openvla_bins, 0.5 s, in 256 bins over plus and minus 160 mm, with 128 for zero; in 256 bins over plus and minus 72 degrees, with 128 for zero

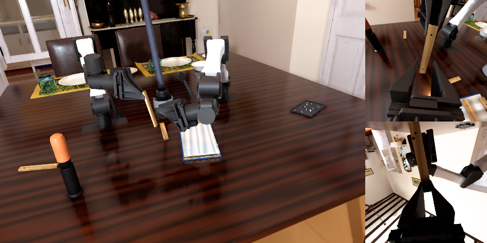R -140 -88 935, 98 9 -20, 22 -36 91, 18. L -79 -50 935, -93 22 30, 21 -36 91, 35. Camera 542, -7 -88 -46

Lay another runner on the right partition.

128 127 128 128 128 128 26 125 125 129 127 128 129 118
